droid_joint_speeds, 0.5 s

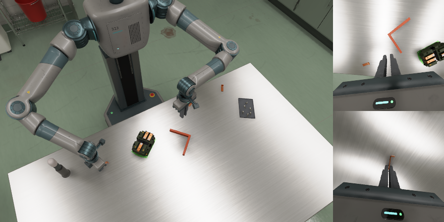R joints 66 59 -94 96 -106 68 -71, 554 -418 13, -1 0 -100, 93 36 -1, 4. L joints 72 31 -81 110 -105 95 91, 545 114 151, 0 0 -100, 25 -97 0, 13. Torso joints 755. Base. Camera 1089 -296 1293, -46 25 -85, 48 88 0

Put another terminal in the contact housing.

[-0.01, 0.01, 0.00, 0.01, -0.01, -0.01, 0.01, 0.97, 0.00, 0.00, 0.00, 0.00, 0.00, 0.00, 0.00, 0.90, 0.000, 0.000, 0.000, 0.000]
